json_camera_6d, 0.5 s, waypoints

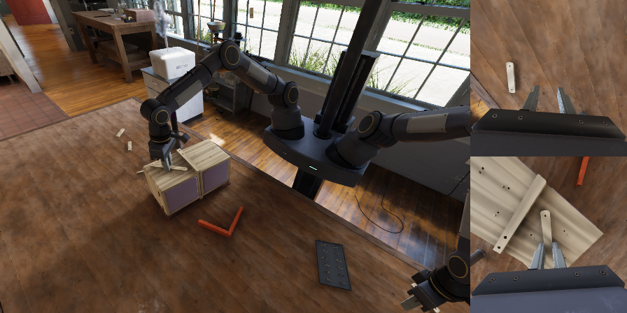R -251 34 782, -4 75 66, -13 65 -75, 15. L 495 407 584, -5 76 65, -94 18 -29, 36. Base. Camera 725, 5 -76 -65
{"right": {"position": [-0.251, 0.034, 0.782], "rotation": [0.990, 0.119, -0.073, -0.133, 0.647, -0.751], "gripper": 0.015}, "left": {"position": [0.495, 0.407, 0.584], "rotation": [0.334, 0.629, -0.702, -0.941, 0.181, -0.285], "gripper": 0.036}, "base": [0.000, 0.000, 0.000]}

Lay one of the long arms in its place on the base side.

{"right": {"position": [-0.253, 0.037, 0.785], "rotation": [0.989, 0.124, -0.079, -0.141, 0.646, -0.750], "gripper": 0.000}, "left": {"position": [0.495, 0.408, 0.585], "rotation": [0.334, 0.629, -0.702, -0.941, 0.181, -0.285], "gripper": 0.036}, "base": [0.000, 0.000, 0.000]}
